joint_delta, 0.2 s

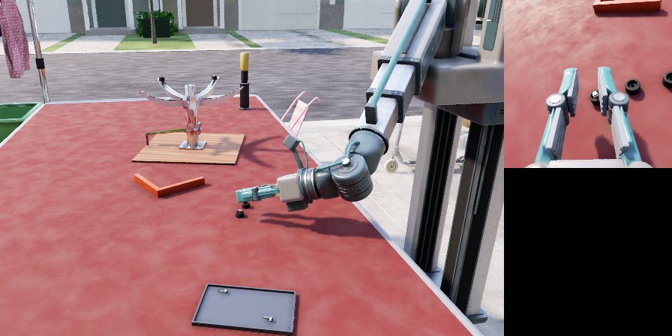R joints -48 62 91 91 -80 -72 -50, 620 307 54, 82 -48 -30, -56 -79 -26, 20. Torso joints 694. Base. Camera 783 1169 456, -19 -91 -36, -98 20 0

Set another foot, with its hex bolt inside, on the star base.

R510527496496583516659512
